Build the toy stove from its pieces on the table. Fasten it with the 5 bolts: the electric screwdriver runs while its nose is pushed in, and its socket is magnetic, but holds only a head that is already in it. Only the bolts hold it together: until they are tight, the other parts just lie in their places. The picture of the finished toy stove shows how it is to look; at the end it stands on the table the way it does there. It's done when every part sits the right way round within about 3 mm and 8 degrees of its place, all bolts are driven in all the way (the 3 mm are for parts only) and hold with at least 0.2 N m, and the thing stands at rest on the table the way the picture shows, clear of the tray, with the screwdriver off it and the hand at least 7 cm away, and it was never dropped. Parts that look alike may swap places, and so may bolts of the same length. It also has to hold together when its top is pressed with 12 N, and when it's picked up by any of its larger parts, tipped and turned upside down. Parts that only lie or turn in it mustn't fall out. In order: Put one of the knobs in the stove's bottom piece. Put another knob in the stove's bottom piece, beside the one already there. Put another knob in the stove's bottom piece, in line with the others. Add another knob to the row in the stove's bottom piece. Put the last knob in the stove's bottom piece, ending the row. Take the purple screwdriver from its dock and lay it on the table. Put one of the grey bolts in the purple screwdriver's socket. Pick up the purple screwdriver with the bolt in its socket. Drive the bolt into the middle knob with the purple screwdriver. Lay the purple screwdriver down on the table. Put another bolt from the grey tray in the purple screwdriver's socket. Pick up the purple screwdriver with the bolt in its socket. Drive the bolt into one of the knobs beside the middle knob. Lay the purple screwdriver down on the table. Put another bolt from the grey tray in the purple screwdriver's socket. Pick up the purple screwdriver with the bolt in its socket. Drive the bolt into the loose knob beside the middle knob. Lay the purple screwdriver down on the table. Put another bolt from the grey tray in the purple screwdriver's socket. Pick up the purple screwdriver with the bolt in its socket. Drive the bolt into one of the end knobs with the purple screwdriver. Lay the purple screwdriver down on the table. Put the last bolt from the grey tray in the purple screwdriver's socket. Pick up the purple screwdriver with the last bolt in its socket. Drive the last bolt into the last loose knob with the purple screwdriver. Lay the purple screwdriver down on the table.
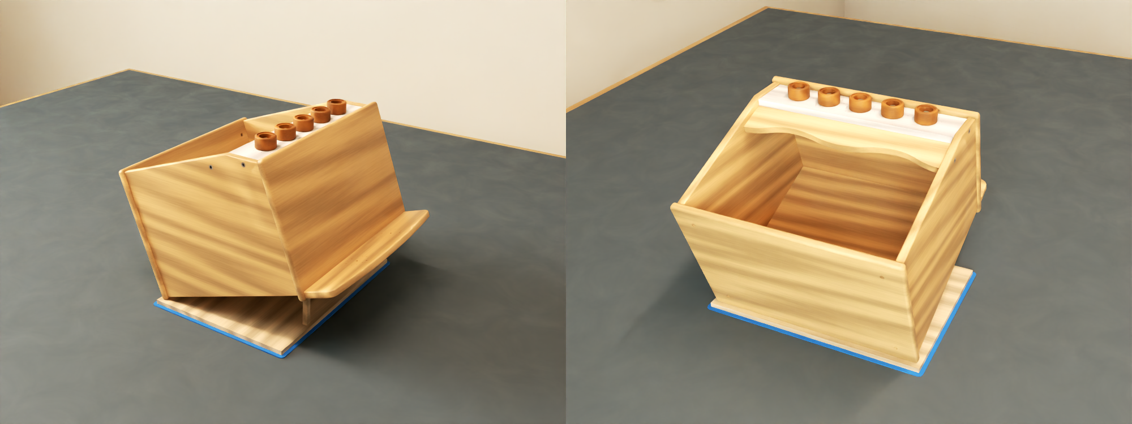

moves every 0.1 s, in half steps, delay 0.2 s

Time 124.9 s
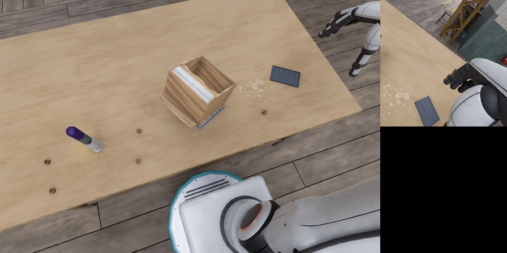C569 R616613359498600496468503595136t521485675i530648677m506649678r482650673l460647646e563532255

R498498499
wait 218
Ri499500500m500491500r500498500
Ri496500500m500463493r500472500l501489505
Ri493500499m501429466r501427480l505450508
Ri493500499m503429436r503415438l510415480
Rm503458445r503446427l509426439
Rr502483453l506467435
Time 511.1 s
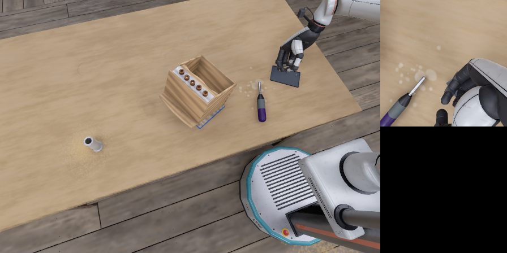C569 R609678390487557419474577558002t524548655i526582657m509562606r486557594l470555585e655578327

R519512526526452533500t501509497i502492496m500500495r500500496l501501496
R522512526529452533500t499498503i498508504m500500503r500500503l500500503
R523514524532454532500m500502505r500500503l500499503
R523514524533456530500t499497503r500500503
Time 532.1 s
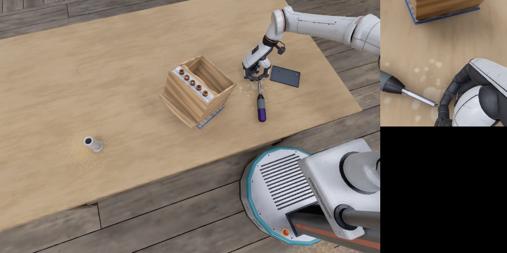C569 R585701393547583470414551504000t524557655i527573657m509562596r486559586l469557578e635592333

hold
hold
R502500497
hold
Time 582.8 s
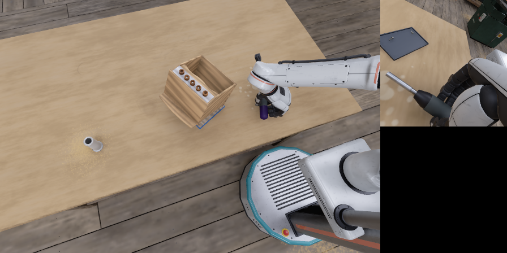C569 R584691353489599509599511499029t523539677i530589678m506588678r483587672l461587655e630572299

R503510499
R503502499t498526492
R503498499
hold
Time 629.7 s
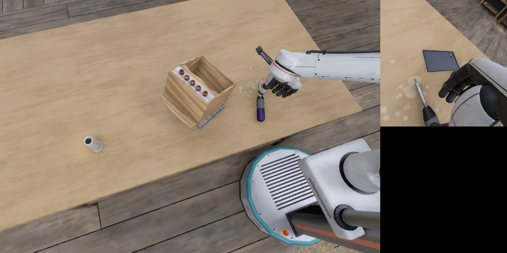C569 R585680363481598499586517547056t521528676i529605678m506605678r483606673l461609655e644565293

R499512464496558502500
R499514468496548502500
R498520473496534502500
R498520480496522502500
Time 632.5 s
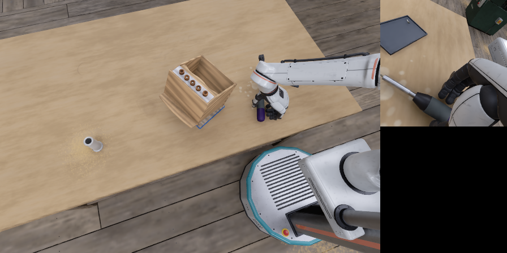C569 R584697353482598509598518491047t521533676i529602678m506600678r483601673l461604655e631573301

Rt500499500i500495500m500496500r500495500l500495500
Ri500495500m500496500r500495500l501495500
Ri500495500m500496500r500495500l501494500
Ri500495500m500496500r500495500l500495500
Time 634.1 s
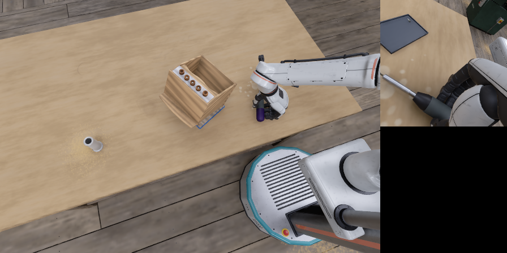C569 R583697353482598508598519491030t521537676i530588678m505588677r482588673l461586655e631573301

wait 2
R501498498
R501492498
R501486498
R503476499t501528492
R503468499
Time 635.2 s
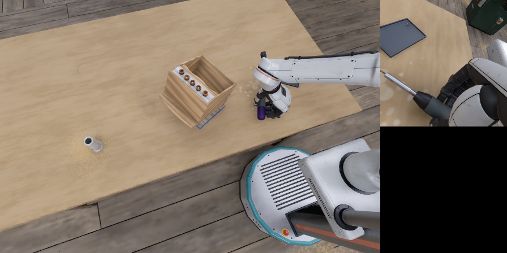C569 R583692353481598508598520491030t523536676i529588678m505587677r483587673l461585655e633571299

R500496500
Rm501492497
hold
hold
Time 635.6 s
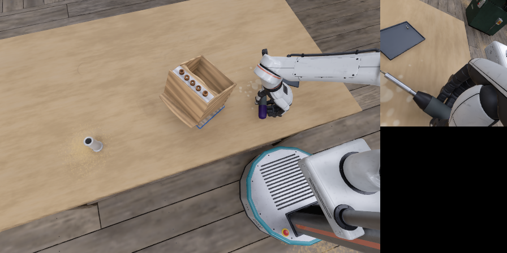C569 R583689353481598508598519491030t522536676i529588678m505587677r483587673l461585655e634571299

hold
hold
Rt499528492r500496499
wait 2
R501492498
R498474499
R494450501499502502500
R481428504496506507500
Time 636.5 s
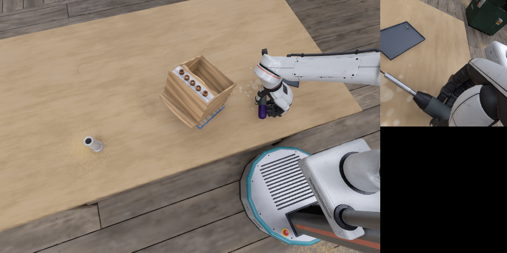C569 R583689353481598508598519491030t522536676i529588678m506588677r482587673l461585655e634571299

R467412508490510512500r500495498
R456408510487514518500
R449410513483518523500
R446418511480522525500r501496499
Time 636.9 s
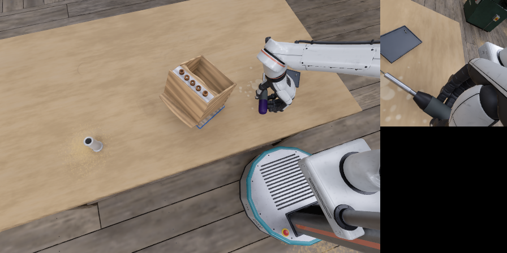C569 R579675354477597505596523486030t522536676i529588678m506588677r482587673l461585655e637569298

R442420513479524527500t498528492
R439420514478524531500
R438422513477524533500
R438428513477526533500
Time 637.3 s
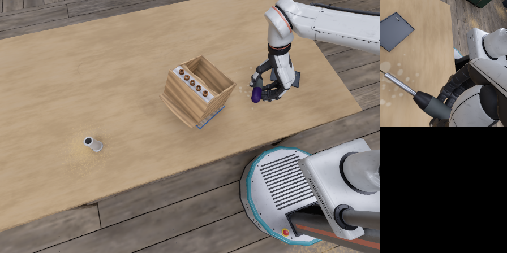C569 R566657356461592496587535467030t522536676i529588678m506587677r482587673l461585655e637570302

R435430513476528534500
R433430512475528536500
R431430511475528536500
R429432512474530538500
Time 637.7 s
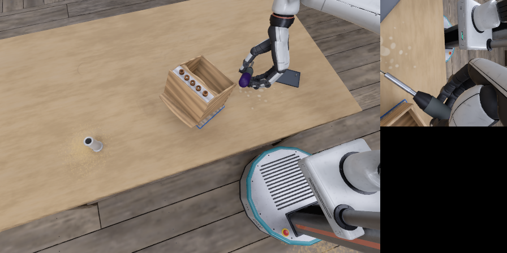C569 R552641359440580490569545443030t522537676i529588678m506587678r482587673l461585655e636574309

R427434511473530540500
R427438511473532540500
R425440510473532540500
R423442510472532541500
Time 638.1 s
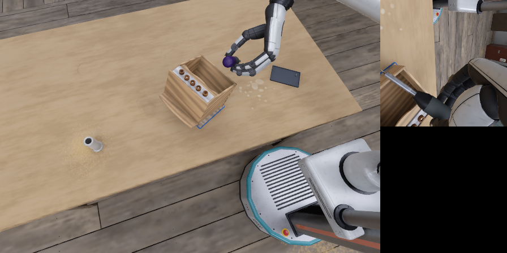C569 R536627362421560491543545422030t522537676i529588678m506587678r482587673l461585655e635577314

R420446511472534541500t497528492
R416452509471534543500
R416458506471534543500
R423472506474532538500
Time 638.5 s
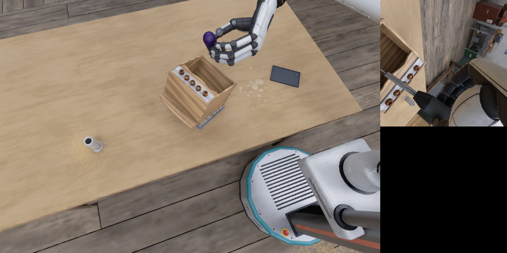C569 R520617364408540499516535408030t522537676i529588678m506587677r482586673l461585655e635578316

R429486505477528533500r500495498
R447510505484522525500
R466528502489514517500
R484534499
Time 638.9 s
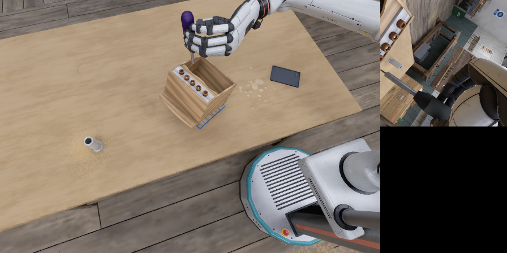C569 R500609366402514517485512402030t522537676i529588678m506587677r482586673l461585655e633578314

R496532500
R503518499502502501500
R504502498
hold
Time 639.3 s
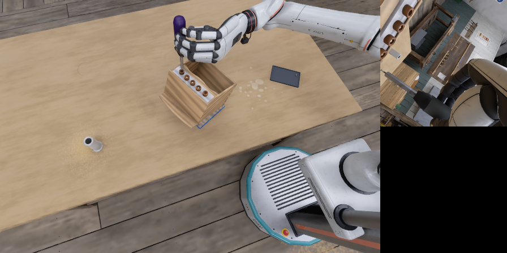C569 R494616366403508522478506403030t522537676i529588678m506587677r482586672l461585655e630580315

R502496497500500500500i500485495
hold
hold
R503496499
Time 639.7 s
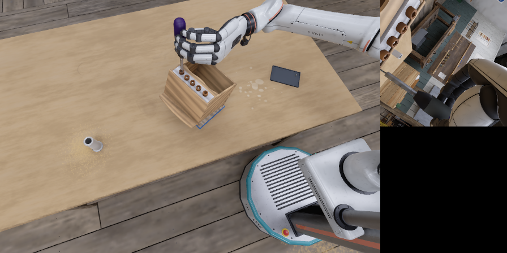C569 R494617366403508523477506403030t522537676i530588678m506587677r482586672l461585655e630580315

hold
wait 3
R504498500501500503500
R508502503501500506500
R508504503
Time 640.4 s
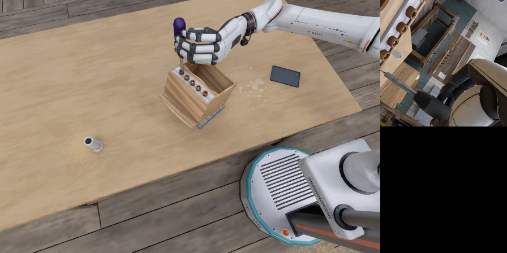C569 R494617366403508523477506403030t522537676i530588678m506587677r482586672l461585655e630580315

R504504500
R503502499502500501500
R504502500t497528492
R503500502
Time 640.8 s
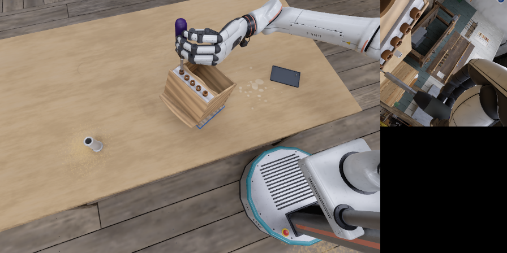C569 R495619367403505523477506403030t522537676i530588678m506587677r482586672l461585655e630580315

R499498502
R494496498
R493496493
R497496489
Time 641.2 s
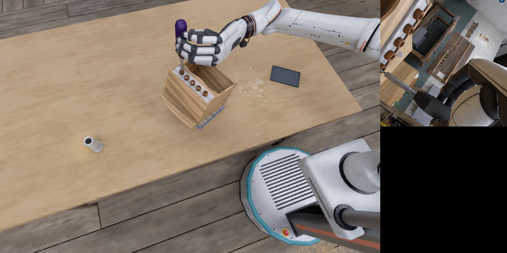C569 R495620367403505523477506403030t522537676i530588678m506587677r482586672l461585655e630581316

R503496488
R509494489
R511496493r501495498
R513496499
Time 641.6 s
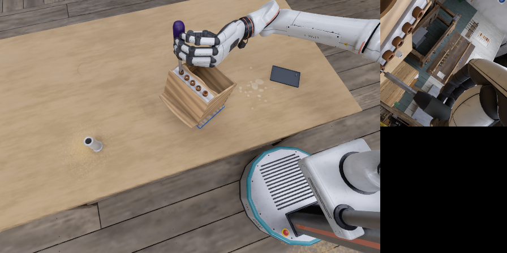C569 R494620366403505523477506403030t522537676i530588678m506587677r482586672l461585655e629581315

R511496505
R507496507r501496498
R502496508
R500496504
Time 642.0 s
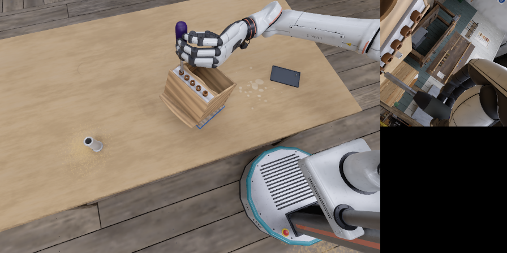C569 R496620365403505523477506403030t522537676i530588678m506587677r482586672l461585655e630580315

R497496498r500497499
R497498493
hold
R504498498
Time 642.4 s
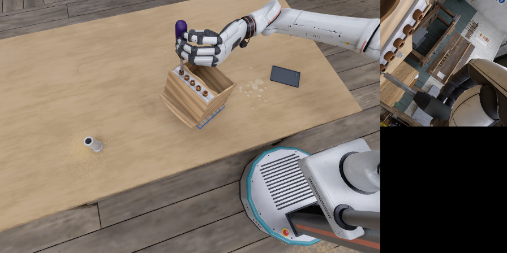C569 R495620367403505523477506403030t522537676i530588678m506587677r483587672l461585655e630581315

R504498498
R504500498
R503500499
R503500499
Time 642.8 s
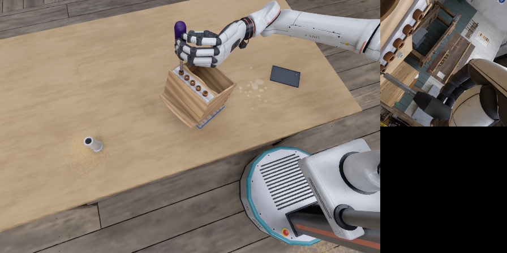C569 R495620366403505523477506403030t521537676i530588678m506587677r483587672l461585655e630581315

R503496499
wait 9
Rt498528492
hold
hold
R502496497
R502496494
R503496495
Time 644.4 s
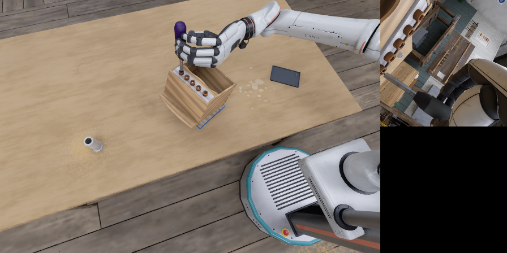C569 R495620366403505523477506403030t521537676i530588678m506587677r483587672l461585655e630581315

R507496497t499528492m500491496
R506496502
R505494503
R501496503
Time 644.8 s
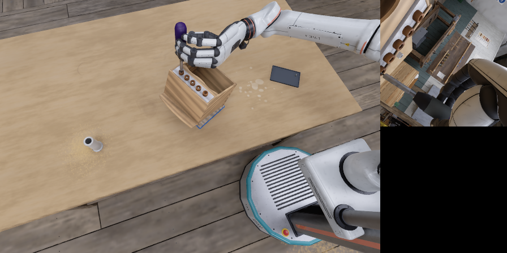C569 R495620366403505523477506403030t521537676i530588678m506587677r483587672l461585655e630580315

R499496502m501491497
R498496499
R498496496
R500496493
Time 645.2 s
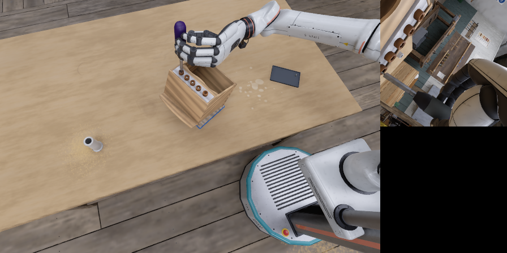C569 R494620366403505523477506403030t521537676i530588678m506587678r483587672l461585655e629581316

R504496490
R509496494
R509496496
R508496503
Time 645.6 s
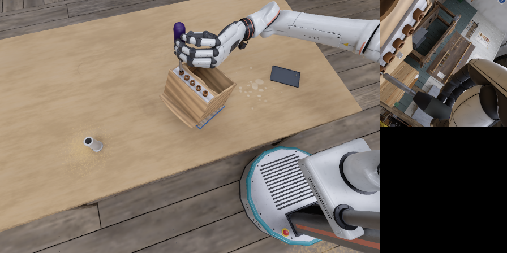C569 R494620365403505523477506403030t521537676i530588678m506588678r483588672l461585655e629581315

R507496504
R504496505m500491496
R498496503
R497496501t500528492
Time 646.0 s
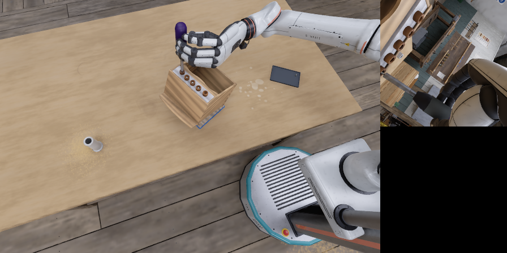C569 R495621366403505523477506403030t521537676i530588678m506588678r483587672l461585655e630580315

R498496496
R503496495
hold
R507498497
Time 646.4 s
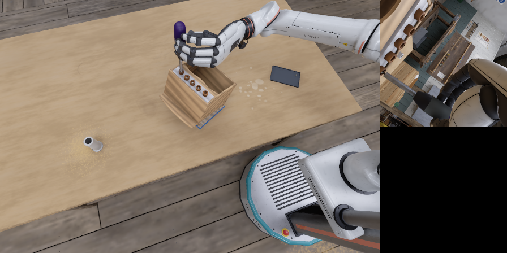C569 R494620366403505523477506403030t522537676i530588678m506587677r483587672l461585655e629581316

hold
hold
hold
hold
hold
